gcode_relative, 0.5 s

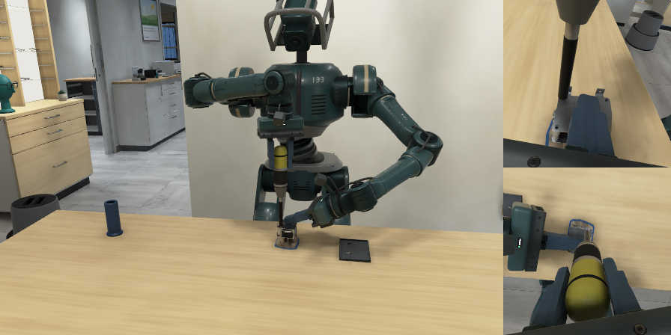R 506 -16 237, 0 0 -100, 33 -95 0, 35. L 482 5 70, -15 -90 -42, -98 17 -1, 0. Base. Camera 1529 115 530, -94 -19 -28, -19 98 -3

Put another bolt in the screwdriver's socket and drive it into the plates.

T1 G91 G1 X0.0 Y0.3 Z-7.9 A0.0 B0.0 C0.0 S0.0
T2 G91 G1 X0.0 Y0.0 Z0.0 A0.0 B0.0 C0.0 S2.7
